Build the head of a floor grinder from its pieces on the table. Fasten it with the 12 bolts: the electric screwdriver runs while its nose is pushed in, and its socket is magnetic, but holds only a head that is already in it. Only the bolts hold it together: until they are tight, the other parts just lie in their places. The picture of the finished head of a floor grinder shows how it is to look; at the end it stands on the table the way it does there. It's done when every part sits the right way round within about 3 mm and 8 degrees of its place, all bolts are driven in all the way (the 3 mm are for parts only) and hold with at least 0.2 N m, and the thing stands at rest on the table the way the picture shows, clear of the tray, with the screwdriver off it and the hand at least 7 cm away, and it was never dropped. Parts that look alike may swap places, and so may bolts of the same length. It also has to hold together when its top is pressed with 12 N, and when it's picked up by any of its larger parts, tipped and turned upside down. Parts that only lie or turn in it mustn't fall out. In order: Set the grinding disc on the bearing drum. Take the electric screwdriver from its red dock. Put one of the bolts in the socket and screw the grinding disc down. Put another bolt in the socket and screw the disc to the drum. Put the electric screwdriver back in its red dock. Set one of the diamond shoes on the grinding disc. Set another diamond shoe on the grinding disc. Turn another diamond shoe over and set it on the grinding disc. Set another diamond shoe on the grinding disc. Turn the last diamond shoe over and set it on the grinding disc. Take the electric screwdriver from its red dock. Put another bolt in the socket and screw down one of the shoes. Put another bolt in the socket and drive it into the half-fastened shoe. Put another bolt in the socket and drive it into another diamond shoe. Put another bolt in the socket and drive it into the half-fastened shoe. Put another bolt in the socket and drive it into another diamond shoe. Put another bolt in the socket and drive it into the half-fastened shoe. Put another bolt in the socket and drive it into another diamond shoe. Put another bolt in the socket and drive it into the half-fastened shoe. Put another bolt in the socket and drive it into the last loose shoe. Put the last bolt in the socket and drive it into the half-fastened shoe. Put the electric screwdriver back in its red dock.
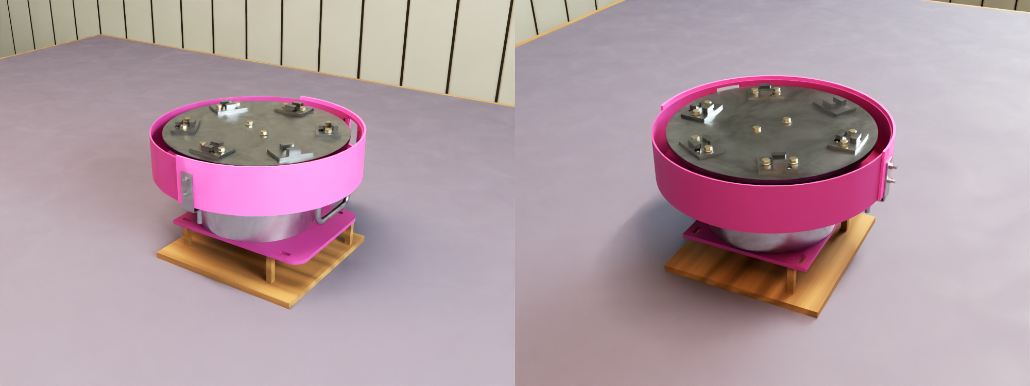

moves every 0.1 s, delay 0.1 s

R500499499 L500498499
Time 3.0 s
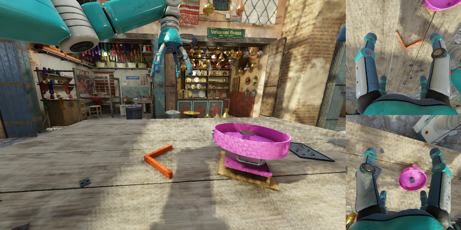C511 R590476295500600500411500546126t500427623i572500623m500572623r428500623e619454237 L500483355500600500589500454126t500573623i573500623m500427623r427500623e439460330 E527511

hold
hold
R499498499 L499499499
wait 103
R500497499 L499497499
R499492499e500491498 L499491499e499492499
R499484498e499480496 L499483499e499483498
R499478498e499473495 L500478498e499477497
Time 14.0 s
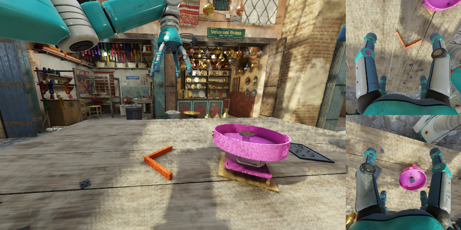C511 R590476295500600500411500546126t500427623i572500623m500572623r428500623e619454236 L499483355500600500589500454126t500573623i573500623m500427623r427500623e439461330 E527511

R500479499e499475496 L500479498e499477497
R500483500e499479497 L500484500
hold
hold
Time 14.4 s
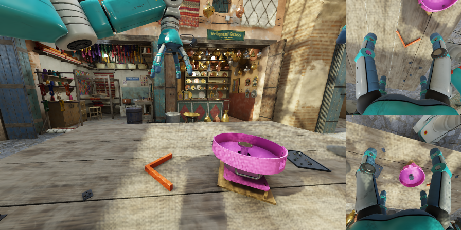C511 R590476295500600500411500546126t500427623i572500623m500572623r428500623e618452235 L500483355500600500589500454126t500573623i573500623m500427623r427500623e439459329 E527511

hold
hold
hold
hold
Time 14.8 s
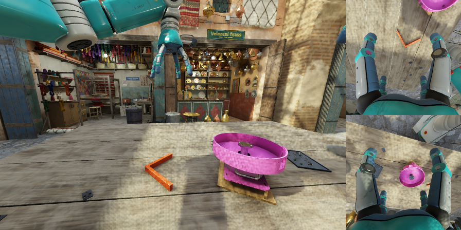C511 R590476295500600500411500546126t500427623i572500623m500572623r428500623e618451235 L500483355500600500589500454126t500573623i573500623m500427623r427500623e439459329 E527511

L500498499
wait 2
E503502
E521514
E551533
E583553
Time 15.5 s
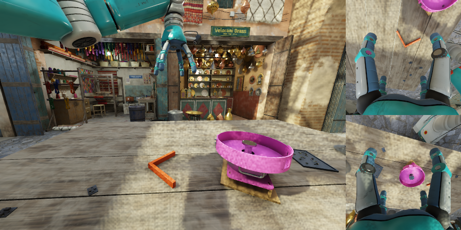C513 R593476291500600500414500550126t500427623i572500623m500572623r428500623e618450229 L506483355500600500586500450126t500573623i573500623m500427623r427500623e444458332 E530513

E602565
E600565
E578551
hold
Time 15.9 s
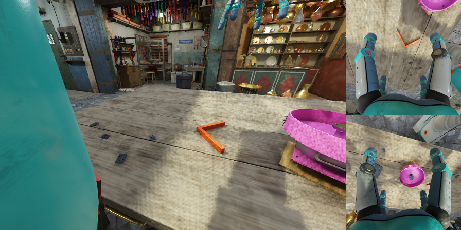C528 R611470249500600500441500581126t500427623i572500623m500572623r428500623e609444183 L556476343500600500559500419126t500573623i573500623m500427623r427500623e490452347 E554528

hold
hold
hold
hold
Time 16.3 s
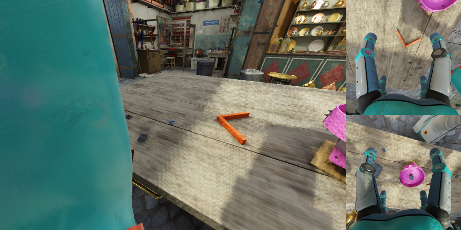C532 R613468238500600500450500587126t500427623i572500623m500572623r428500623e604443172 L569475337500600500550500413126t500573623i573500623m500427623r427500623e504450348 E560532

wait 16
E491500
E469500
E438500
E406500
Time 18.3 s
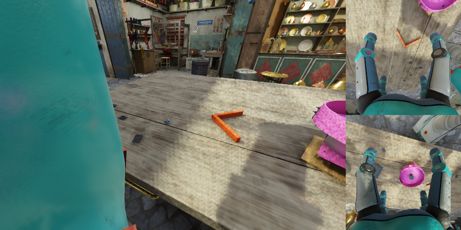C532 R612468246500600500444500583126t500427623i572500623m500572623r428500623e608443179 L561475341500600500556500417126t500573623i573500623m500427623r427500623e495450348 E556532

E378500
E360500
E350500
E352500
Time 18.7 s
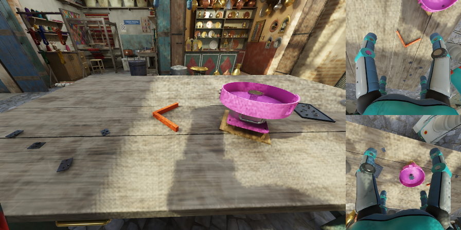C532 R588468299500600500410500543126t500427623i572500623m500572623r428500623e618443240 L495475356500600500590500457126t500573623i573500623m500427623r427500623e435450328 E525532

E364500
E386500
E416500
E451500
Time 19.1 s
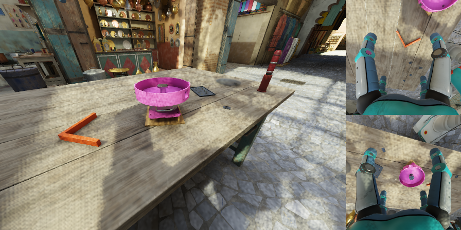C532 R535468335500600500401500487126t500427623i572500623m500572623r428500623e593443301 L427475331500600500599500513126t500573623i573500623m500427623r427500623e392450275 E492532

hold
hold
hold
hold
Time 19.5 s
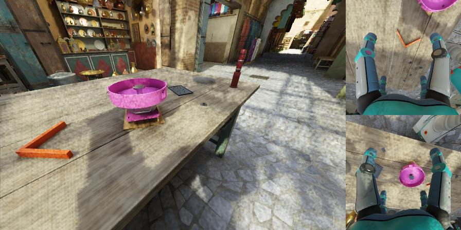C532 R522468338500600500403500475126t500427623i572500623m500572623r428500623e583443311 L415475322500600500597500525126t500573623i573500623m500427623r427500623e387450262 E485532

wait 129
R500499499
R498500498499498502500
R495501496498495504500e502499499
R492502494497493506500
R489502492496491508500e503502500
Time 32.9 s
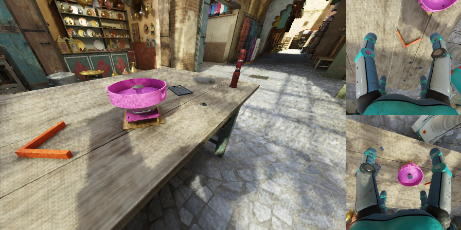C532 R521468337497600498404497472126t500427623i572500623m500572623r428500623e584442311 L415475322500600500597500525126t500573623i573500623m500427623r427500623e387450262 E485532

R486503489495489511500
R483503487495487513500e506505501
R481502485494485516500e506505500
R479500483494484518500e507506500
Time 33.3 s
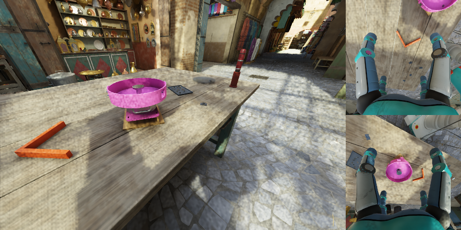C532 R514470333483598490412480457126t500427623i572500623m500572623r428500623e585444312 L415475322500600500597500525126t500573623i573500623m500427623r427500623e387450262 E485532

R477498481494483521500e507509501
R475494480494483524500e508508501
R475491479494484527500e509510501
R475485479494486529500e510510500
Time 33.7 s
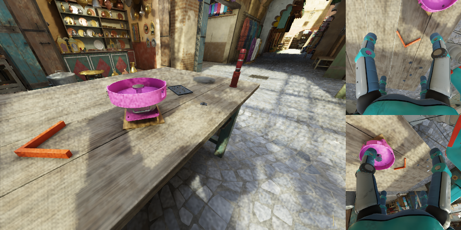C532 R503470325458587474436451441126t500427623i572500623m500572623r428500623e588447312 L415474322500600500597500525126t500573623i573500623m500427623r427500623e387450262 E485532

R476481481495488531500e510511500
R477476485496491533500e511512500
R480472489496495534500e512512499
R483470495497500535500e513513498
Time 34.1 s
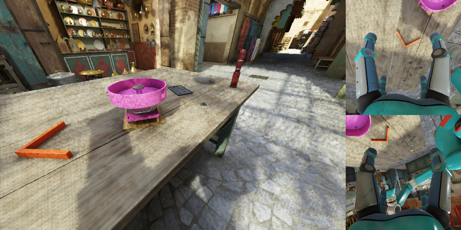C532 R491462317430558458478426436126t500427623i572500623m500572623r428500623e593452312 L415475322500600500597500525126t500573623i573500623m500427623r427500623e387450262 E485532

R486468503498505534500e513513498
R491467511498510532500e513513498
R495470518499514530500e513512497
R497475526500519526500e512511497
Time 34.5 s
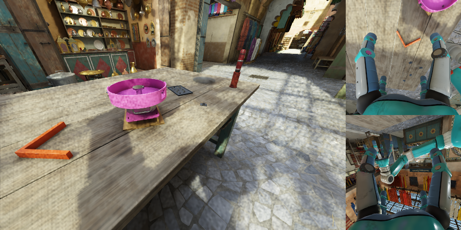C532 R484447318409514462514422439126t500427623i572500623m500572623r428500623e598458311 L415475322500600500597500525126t500573623i573500623m500427623r427500623e387451262 E485532

R499478533502524521500e510507497
R501481535504526515500e508502496 Le501501500
R503489534505527509500e506500497
R503496534506527502500 Le502504501
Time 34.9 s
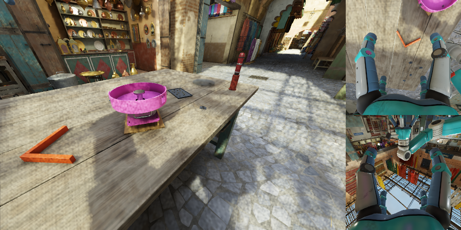C532 R484440333402483494516430431126t500427623i572500623m500572623r428500623e602463310 L415478322500600500597500525126t500573623i573500623m500427623r427500623e386452262 E485532

R504499531507527495500
R506510527507525489500e502491497
R508514523507522484500e502491497 Le501499499
R511527520505521476500e502491497
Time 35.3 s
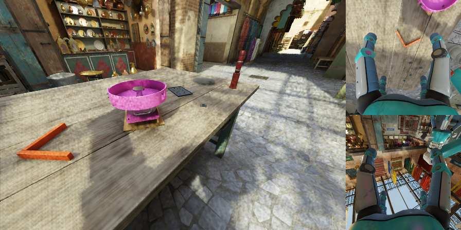C532 R486438347406486530485437424126t500427623i572500623m500572623r428500623e604458308 L415475322500600500597500525126t500573623i573500623m500427623r427500623e387451262 E485532

R513529512504517473500e502490497
R515537505503512471500e502492497
R518540500502507468500e502492497
R520540493500503466500e502492498
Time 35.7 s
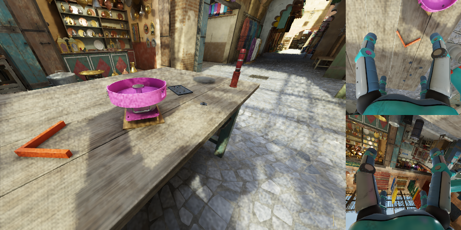C532 R492452355418519554444457429126t500427623i572500623m500572623r428500623e605452307 L415474322500600500597500525126t500573623i573500623m500427623r427500623e387450262 E485532

R523540486499498465500e501492498
R524538480498494466500
R526536476496491467500e501493497
R527531473495488469500
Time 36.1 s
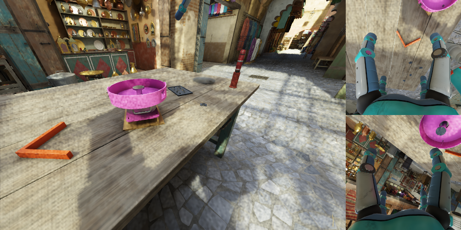C532 R502472349437558552431489428126t500427623i572500623m500572623r428500623e606450306 L415475322500600500597500525126t500573623i573500623m500427623r427500623e387450262 E485532

R528526470494486470500
R528522469493484472500
R527518469492483475500
R527514470492483478500
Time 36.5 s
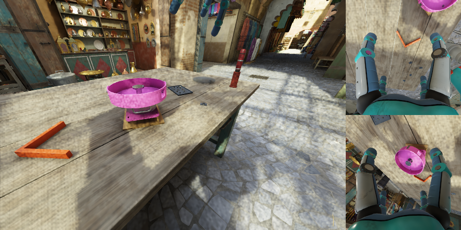C532 R515485336461585535448511415126t500427623i572500623m500572623r428500623e607446304 L415474322500600500597500525126t500573623i573500623m500427623r427500623e387450262 E485532

R525510471492483480500
R523506474491483483500
R521504476491485485500
R519502479493487488500
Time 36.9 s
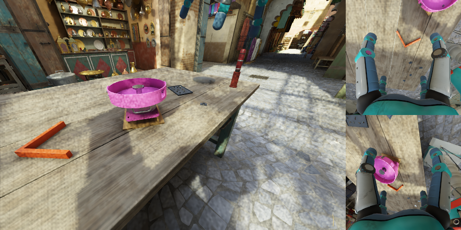C532 R526491323482597515475511404126t500427623i572500623m500572623r428500623e607445304 L415475322500600500597500525126t500573623i573500623m500427623r427500623e387450262 E485532

R516500482494488490500
R513499486494490492500
R509499489495493494500
R506498493497496496500
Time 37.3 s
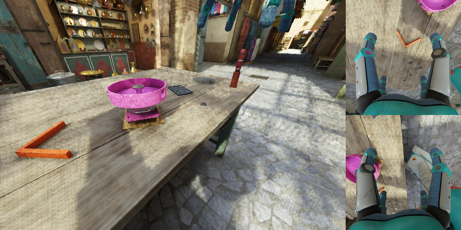C532 R534492315496600503495503400126t500427623i572500623m500572623r428500623e607444303 L415475322500600500597500525126t500573623i573500623m500427623r427500623e387450262 E485532

R504498496498498498500
hold
hold
R500498499
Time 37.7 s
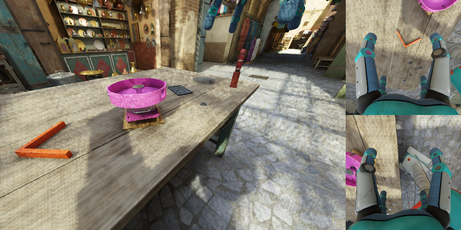C532 R536492313500600500499500400126t500427623i572500623m500572623r428500623e607444303 L415475322500600500597500525126t500573623i573500623m500427623r427500623e387450262 E485532

hold
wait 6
L501494498
L502490495e500491497
L505492487e494489491
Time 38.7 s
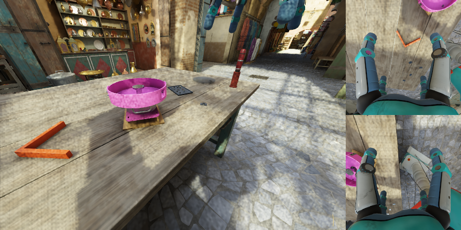C532 R536492313500600500499500400126t500427623i572500623m500572623r428500623e607444303 L415474321500600500597500525126t500573623i573500623m500427623r427500623e387450262 E485532

L510498478e488491485
L516510468e482491478
L520521459e479493475
L521525454
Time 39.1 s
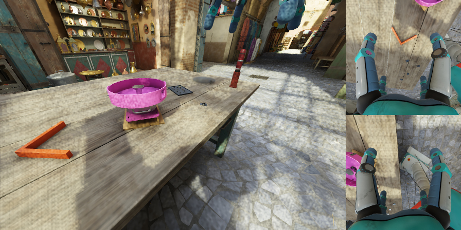C532 R536492313500600500499500400126t500427623i572500623m500572623r428500623e607444303 L420476310499600501597501525126t500573623i573500623m500427623r427500623e382445255 E485532

L521525454
L519525458
L516522462
L512516471
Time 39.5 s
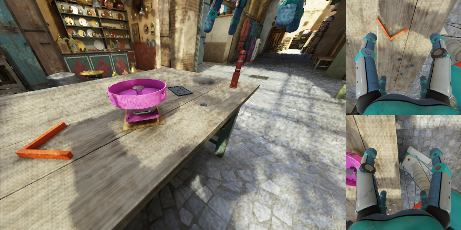C532 R536493313500600500499500400126t500427623i572500623m500572623r428500623e607445303 L429489292499600501597501525126t500573623i573500623m500427623r427500623e375447247 E485532

L508509482e497500494
L504503492
L502499497
hold
